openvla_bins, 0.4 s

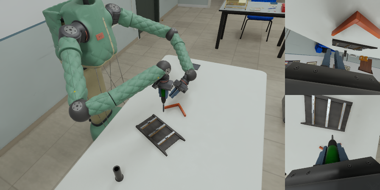R 135 4 1182, 8 75 66, -88 -25 40, 31. L 215 6 1370, -68 74 2, 54 52 -66, 14. Camera 1011, -8 -76 -65

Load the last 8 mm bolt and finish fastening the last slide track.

116 177 83 128 128 128 0 152 93 151 183 182 60 32
